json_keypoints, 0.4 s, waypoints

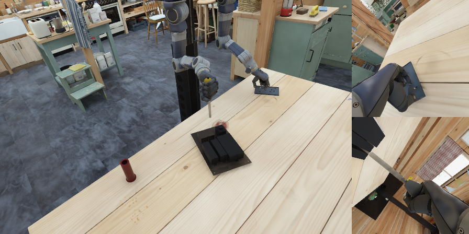R 487 -468 1063, 25 -97 -7, 96 26 -8, 0, tips 35 65 102, 20 37 73, 5 34 71, -9 29 66, -20 30 67. L 431 132 791, 0 0 -100, -86 -51 0, 3, tips 18 -34 106, 18 -60 108, 6 -43 74, -10 -40 66, -22 -39 59. Base. Camera 1006 -996 1562, -63 46 -62, 66 74 -12
{"right": {"points": [456.8, -352.2, 1071.4, 477.5, -470.6, 1064.2, 496.8, -465.5, 1062.6], "thumb": [35.3, 65.0, 102.1], "index": [19.9, 37.4, 73.2], "middle": [5.4, 33.7, 71.0], "ring": [-8.9, 29.4, 65.9], "little": [-20.4, 30.3, 67.2]}, "left": {"points": [430.6, 131.2, 910.6, 421.0, 125.9, 790.6, 440.6, 137.5, 790.7], "thumb": [17.9, -33.8, 106.5], "index": [18.2, -59.9, 107.6], "middle": [6.0, -43.4, 74.1], "ring": [-9.7, -39.8, 65.6], "little": [-21.5, -39.3, 59.2]}, "base": [0.0, 0.0, 0.000]}

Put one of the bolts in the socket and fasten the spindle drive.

{"right": {"points": [456.5, -351.7, 1072.0, 477.0, -470.1, 1064.8, 496.3, -465.0, 1063.2], "thumb": [33.3, 69.8, 98.9], "index": [19.3, 42.3, 52.4], "middle": [4.8, 42.7, 58.0], "ring": [-10.9, 43.3, 57.7], "little": [-21.4, 38.3, 45.2]}, "left": {"points": [430.2, 130.3, 877.4, 421.0, 124.6, 757.3, 439.8, 137.2, 757.4], "thumb": [17.7, -33.6, 105.8], "index": [18.1, -59.9, 107.6], "middle": [6.0, -43.4, 74.2], "ring": [-9.7, -39.9, 65.7], "little": [-21.3, -39.4, 59.3]}, "base": [-0.1, -0.1, 0.000]}
